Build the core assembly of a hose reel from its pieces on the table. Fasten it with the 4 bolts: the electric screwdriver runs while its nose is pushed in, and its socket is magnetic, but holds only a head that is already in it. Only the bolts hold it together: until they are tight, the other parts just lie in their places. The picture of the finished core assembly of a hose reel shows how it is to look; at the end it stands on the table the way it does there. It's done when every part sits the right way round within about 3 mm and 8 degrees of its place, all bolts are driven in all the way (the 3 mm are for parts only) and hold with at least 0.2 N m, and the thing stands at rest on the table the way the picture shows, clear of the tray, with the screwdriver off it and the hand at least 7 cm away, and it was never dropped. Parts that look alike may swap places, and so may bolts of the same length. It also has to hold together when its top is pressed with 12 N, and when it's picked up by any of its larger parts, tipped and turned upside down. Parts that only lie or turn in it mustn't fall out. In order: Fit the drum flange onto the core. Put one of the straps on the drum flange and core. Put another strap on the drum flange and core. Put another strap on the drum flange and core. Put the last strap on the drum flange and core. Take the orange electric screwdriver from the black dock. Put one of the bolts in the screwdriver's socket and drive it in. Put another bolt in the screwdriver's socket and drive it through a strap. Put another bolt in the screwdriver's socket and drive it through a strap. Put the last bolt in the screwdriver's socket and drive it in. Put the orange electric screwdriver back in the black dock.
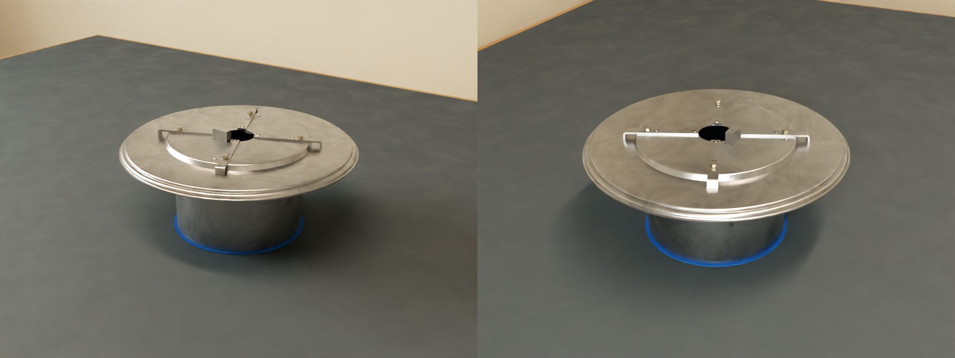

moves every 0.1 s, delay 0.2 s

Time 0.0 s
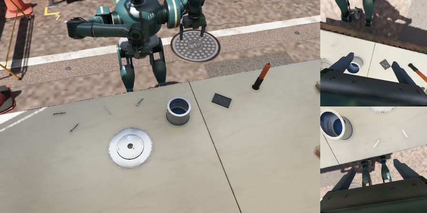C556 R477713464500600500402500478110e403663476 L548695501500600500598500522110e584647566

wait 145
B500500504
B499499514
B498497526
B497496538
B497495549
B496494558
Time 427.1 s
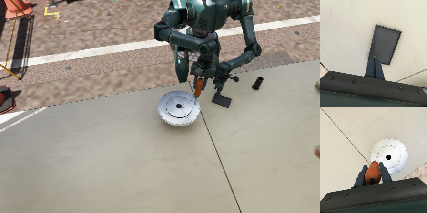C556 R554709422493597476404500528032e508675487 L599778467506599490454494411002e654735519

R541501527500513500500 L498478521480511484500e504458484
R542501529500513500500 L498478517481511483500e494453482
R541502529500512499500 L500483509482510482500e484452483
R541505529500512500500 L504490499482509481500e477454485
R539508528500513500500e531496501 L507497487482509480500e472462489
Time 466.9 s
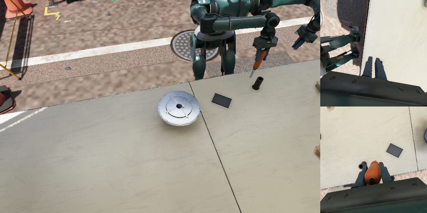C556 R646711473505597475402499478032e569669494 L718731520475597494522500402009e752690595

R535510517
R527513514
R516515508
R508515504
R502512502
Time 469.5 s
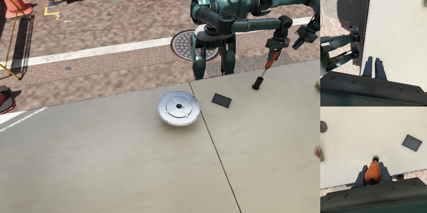C556 R669723484505597474402500478032e590673498 L718731520474597494522500402009e752690595

R500526501
R500528501
R500527501
R500523500
R500520501
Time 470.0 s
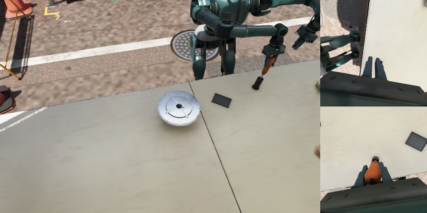C556 R668735484505597474402500478032e590679496 L718731520474597494522500402009e752690595

R500515501
R500511501
R501507500
R500507500
R500506500
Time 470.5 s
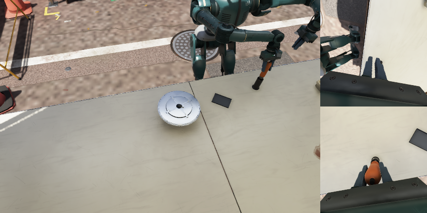C556 R669744484505597474402500478032e591684495 L718731520474597494522500402009e752690595

R500505500
R501503500
R500502500
R500501500
hold
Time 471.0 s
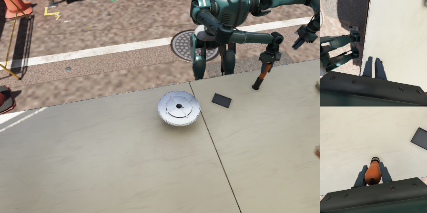C556 R669748484505597474402499478032e591686495 L718731520474597494522500402009e752690595

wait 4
R501500500500500500518
hold
R500499500500500500526
R499496501
R499491502
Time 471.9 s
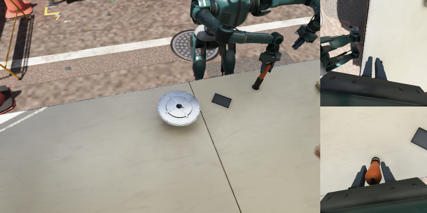C556 R669748484505597474402499478046e591686495 L718731520474597494522500402009e752690595

R499485504
R498479506
R497473507
R498470507
R498472507
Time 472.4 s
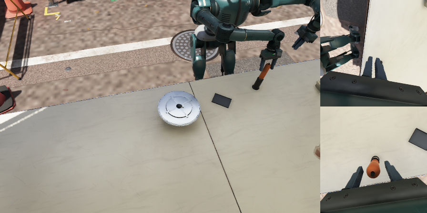C556 R668742486505597474402499478063e590683496 L718731520474597494522500402009e752690595

R499476507501500500500
R500483505
R499489504
R500494502
hold
